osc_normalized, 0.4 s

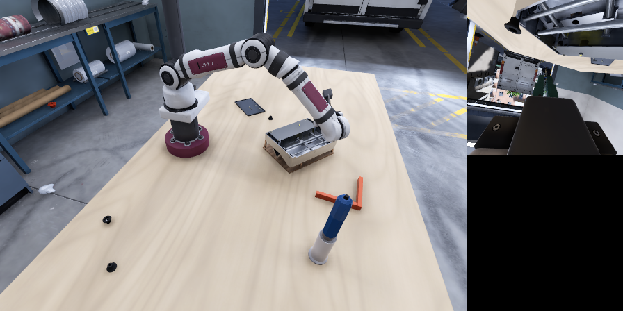R 481 139 155, -8 94 -34, -98 -14 -17, 5. Camera 400 -648 591, -23 71 -66, 95 30 0

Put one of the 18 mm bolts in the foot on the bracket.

[0.305, -0.169, -0.011, 0.233, 0.210, -0.272, 0.88]
